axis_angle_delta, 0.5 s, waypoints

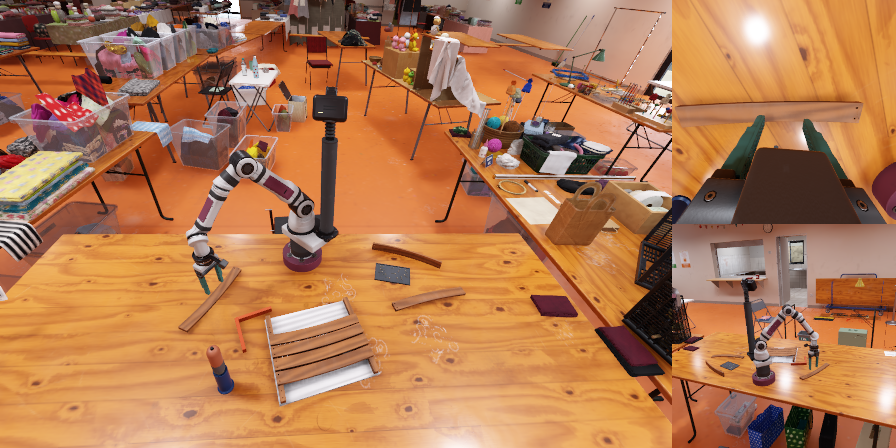R 368 -88 60, -4 -1 -100, -97 -24 4, 56. Camera 667 728 979, -61 -50 -62, -66 75 5

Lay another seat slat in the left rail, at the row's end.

position: -2.0 -0.6 0.5; rotation: -0.06 0.01 -1.00 40.4
